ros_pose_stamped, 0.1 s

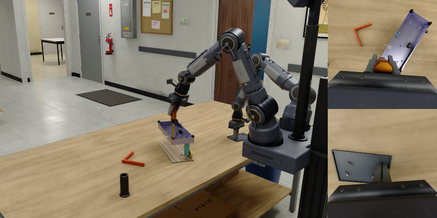R 474 -232 15, 0 0 -100, 5 100 0, 2. L 518 316 291, 42 0 -91, 1 -100 0, 29. Base. Camera -645 1482 793, 70 -66 -28, -69 -73 1
right_pose: {position: {x: 0.4736, y: -0.2322, z: 0.0150}, orientation: {x: 0.026, y: 1.000, z: 0.000, w: 0.000}}
right_gripper: {position: 0.0019}
left_pose: {position: {x: 0.5176, y: 0.3158, z: 0.2914}, orientation: {x: 0.976, y: 0.004, z: 0.217, w: 0.000}}
left_gripper: {position: 0.0290}
base: {forward: 0.0000, left: 0.0000, turn_left: 0.000}

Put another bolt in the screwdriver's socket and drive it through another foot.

right_pose: {position: {x: 0.4738, y: -0.2321, z: 0.0144}, orientation: {x: 0.026, y: 1.000, z: 0.000, w: 0.000}}
right_gripper: {position: 0.0032}
left_pose: {position: {x: 0.5169, y: 0.3155, z: 0.2873}, orientation: {x: 0.977, y: 0.004, z: 0.215, w: 0.002}}
left_gripper: {position: 0.0003}
